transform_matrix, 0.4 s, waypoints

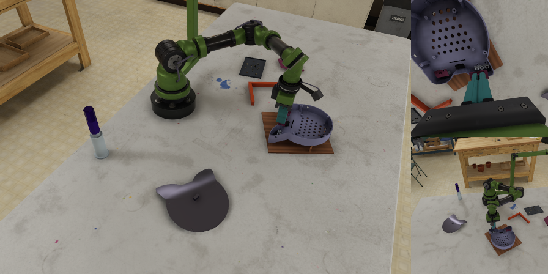R 413 4 97, 0 1 -100, 8 -100 -1, 5. Camera 542 -841 811, -31 64 -70, 90 44 1
matrix: 0.997 0.082 -0.002 0.413 0.082 -0.997 0.011 0.004 -0.001 -0.012 -1.000 0.097; gripper: 0.005

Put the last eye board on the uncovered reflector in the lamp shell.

matrix: 0.996 0.086 -0.001 0.413 0.086 -0.996 0.012 0.003 0.000 -0.012 -1.000 0.083; gripper: 0.000
